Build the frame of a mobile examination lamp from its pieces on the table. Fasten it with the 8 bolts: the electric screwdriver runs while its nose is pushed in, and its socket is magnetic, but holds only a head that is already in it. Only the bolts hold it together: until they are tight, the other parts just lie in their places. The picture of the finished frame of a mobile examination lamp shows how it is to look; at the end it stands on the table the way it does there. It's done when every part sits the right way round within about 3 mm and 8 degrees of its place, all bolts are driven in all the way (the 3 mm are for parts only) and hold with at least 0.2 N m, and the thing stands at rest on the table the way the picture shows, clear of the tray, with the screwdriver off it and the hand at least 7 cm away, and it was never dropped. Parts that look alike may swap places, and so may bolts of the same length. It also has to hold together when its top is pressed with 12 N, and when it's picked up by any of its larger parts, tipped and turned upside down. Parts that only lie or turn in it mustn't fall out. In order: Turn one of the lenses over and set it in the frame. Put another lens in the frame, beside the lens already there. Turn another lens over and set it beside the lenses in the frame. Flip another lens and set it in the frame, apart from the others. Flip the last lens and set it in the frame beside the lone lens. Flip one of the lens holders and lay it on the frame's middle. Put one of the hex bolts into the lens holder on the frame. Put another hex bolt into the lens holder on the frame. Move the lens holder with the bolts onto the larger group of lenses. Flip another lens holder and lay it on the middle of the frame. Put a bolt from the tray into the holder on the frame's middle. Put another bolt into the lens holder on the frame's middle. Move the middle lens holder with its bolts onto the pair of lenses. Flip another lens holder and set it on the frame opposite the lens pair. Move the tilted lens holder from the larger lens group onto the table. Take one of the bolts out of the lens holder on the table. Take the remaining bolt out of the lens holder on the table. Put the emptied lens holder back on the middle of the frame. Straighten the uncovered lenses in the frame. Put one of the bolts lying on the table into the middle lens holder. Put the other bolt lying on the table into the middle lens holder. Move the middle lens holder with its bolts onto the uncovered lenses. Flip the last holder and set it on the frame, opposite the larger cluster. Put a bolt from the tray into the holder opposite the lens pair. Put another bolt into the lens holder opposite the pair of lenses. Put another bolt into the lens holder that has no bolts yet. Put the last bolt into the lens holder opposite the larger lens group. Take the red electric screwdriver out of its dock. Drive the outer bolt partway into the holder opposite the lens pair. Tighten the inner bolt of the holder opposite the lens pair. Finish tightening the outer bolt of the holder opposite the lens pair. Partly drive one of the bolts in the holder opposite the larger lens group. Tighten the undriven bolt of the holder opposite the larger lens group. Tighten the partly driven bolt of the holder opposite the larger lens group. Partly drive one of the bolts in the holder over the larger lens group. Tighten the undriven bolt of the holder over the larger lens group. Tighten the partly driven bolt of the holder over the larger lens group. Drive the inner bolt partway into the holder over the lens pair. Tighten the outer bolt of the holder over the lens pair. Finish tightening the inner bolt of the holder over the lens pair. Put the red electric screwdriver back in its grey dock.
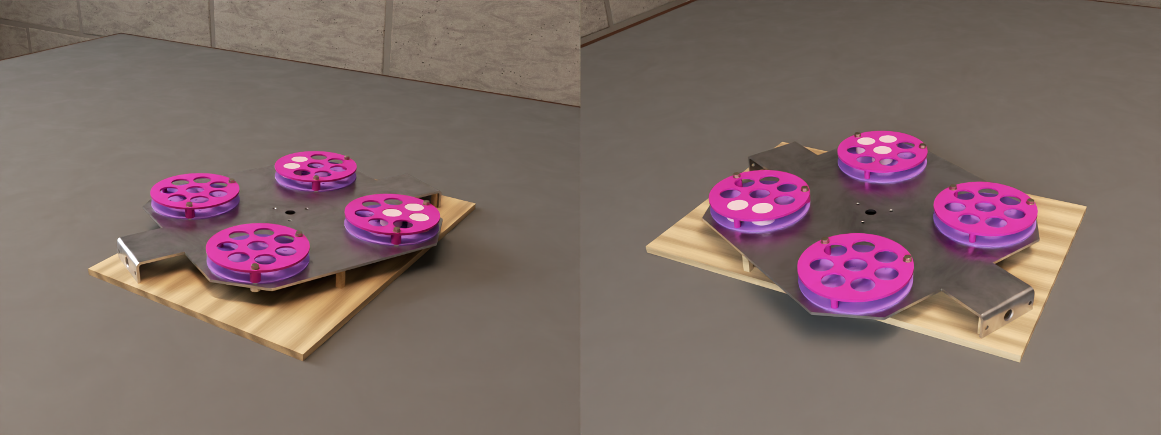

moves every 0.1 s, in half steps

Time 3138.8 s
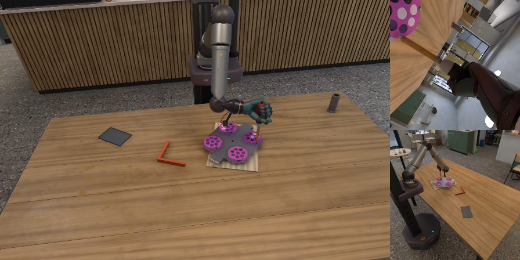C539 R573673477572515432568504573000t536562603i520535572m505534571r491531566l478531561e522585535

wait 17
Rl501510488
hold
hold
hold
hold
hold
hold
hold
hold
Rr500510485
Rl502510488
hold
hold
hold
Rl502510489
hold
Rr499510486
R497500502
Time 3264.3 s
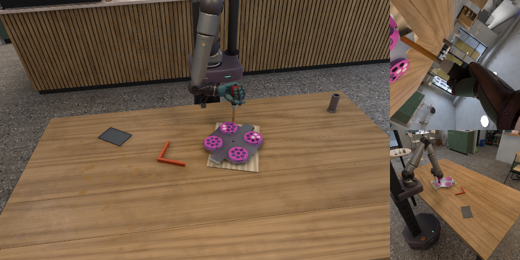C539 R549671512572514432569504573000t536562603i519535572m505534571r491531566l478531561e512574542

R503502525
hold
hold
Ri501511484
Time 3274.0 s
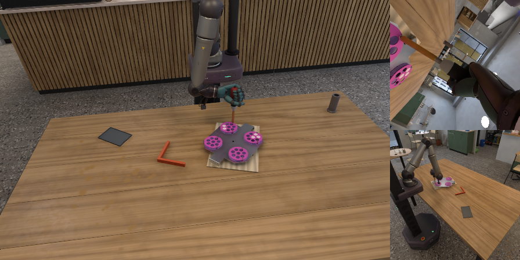C539 R549674513572515432568504573000t536562603i519535572m505534571r491531566l478530561e511577539

R501502502
R501504502
R498504501
R498504501
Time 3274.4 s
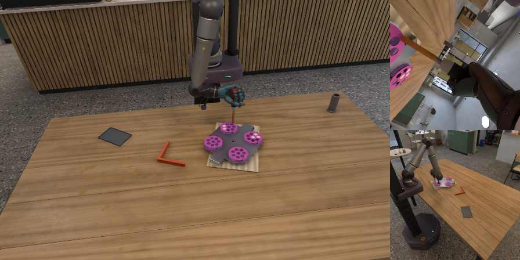C539 R549675513572515432568504573000t536562603i519535572m505534571r491531566l478530561e512578539

R500504500
hold
R500504500
R500504500
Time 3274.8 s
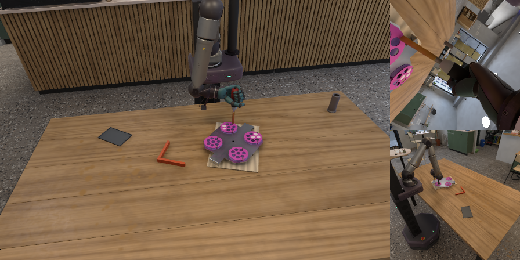C539 R550676513572516432568504573000t536562603i519535572m505534571r491531566l478530561e512578539

R500506500
hold
Rl502510490
hold
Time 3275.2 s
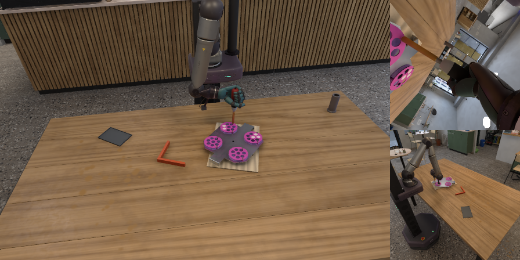C539 R550676513572516432568504573000t536562603i519535572m505534571r491531566l478531561e512578538

hold
Ri501511483l502510489
hold
hold
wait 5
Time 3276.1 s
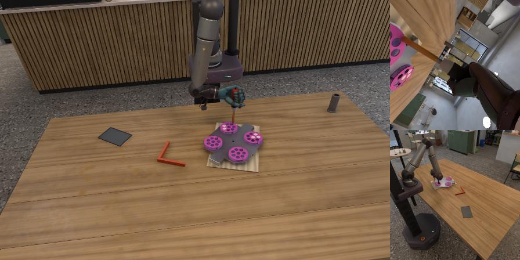C539 R550676513572516432568504573000t536562603i520535572m505534571r491531566l478531562e512578538

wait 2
Rl502510488
hold
R497500502
R497496502
R495492504
R496486505r500510485
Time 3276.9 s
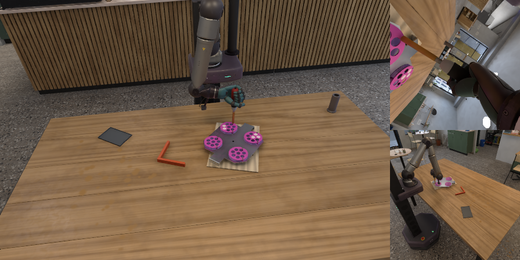C539 R550676513572516432568504573000t536562603i520535572m505534571r491531566l478531561e512578539

R496480505
R497472502
R497468500
R497472490
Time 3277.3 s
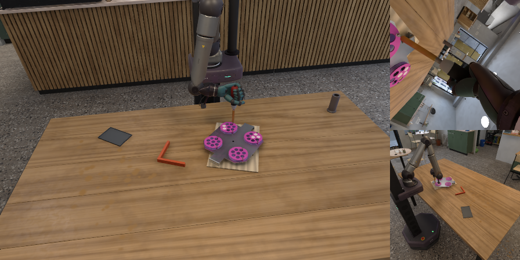C539 R549672513572515432568504573000t536562603i520535572m506534571r491531566l478531561e512575541

R494478472
R492488451l501510489
R487500435r499510485
R488508432
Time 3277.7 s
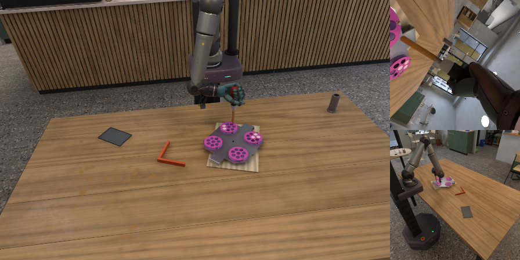C539 R548670507572515432568504573000t536562603i520535572m506534571r491531565l478530561e512575542

R489510441
R492508459
R495504476
hold
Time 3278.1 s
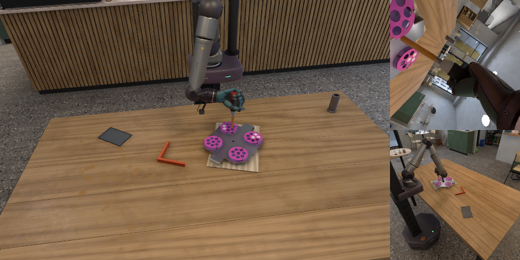C539 R547672499572515432568504573000t536562603i520535572m506534571r491531565l478530561e511578539

hold
Ri501511484r499510486
hold
hold
hold
hold
hold
hold
hold
hold
hold
Rl502510490
hold
Rr500510486
hold
Ri500511484l502510489
hold
hold
hold
hold
hold
Rr499510486
hold
hold
hold
hold
hold
hold
hold
Ri501511484
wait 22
Rr500510487
hold
R500500500
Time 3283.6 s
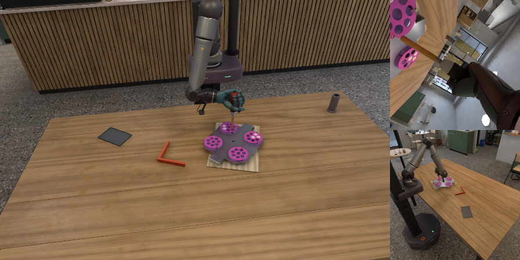C539 R547672498572515432568504573000t536562603i520535572m505534571r491531566l478531561e511578538

R500504497
R500508493500500500500
R500510493
R499508496r499510486
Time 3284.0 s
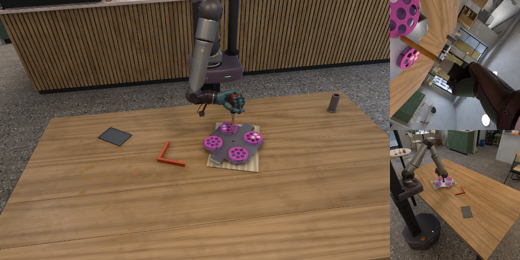C539 R547673497572515432568504573000t536562603i520535572m505534571r491531566l478531561e511579537

R499506498
hold
hold
Rl501510489
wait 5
Rm500510488
hold
hold
hold
Ri500512485
hold
hold
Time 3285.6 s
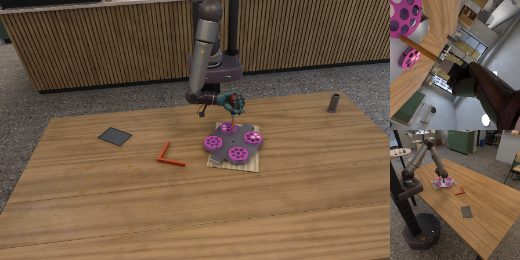C539 R547674497572514432568504573000t536562603i519535573m505534571r491531566l478531561e511580536

Rl502510489
hold
Ri501511484m500510487
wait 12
Rr499510485
hold
hold
R498500501
R500502500r500510485
R500504500
R500504500m501509487
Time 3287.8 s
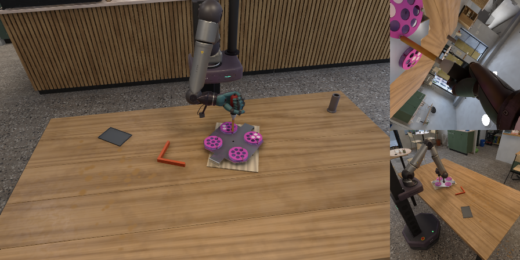C539 R547675496572514432568504573000t536562603i519535572m505534571r491531566l478531561e511581536

R501504502
hold
R501504502
hold
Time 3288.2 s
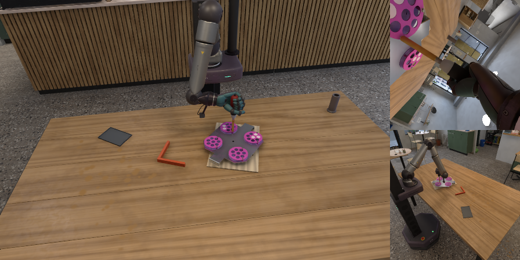C539 R547675496572515432568504573000t536562603i519535572m506534571r491531566l478531561e511581536

R500506500
hold
R500504500
Ri501511483m500510487
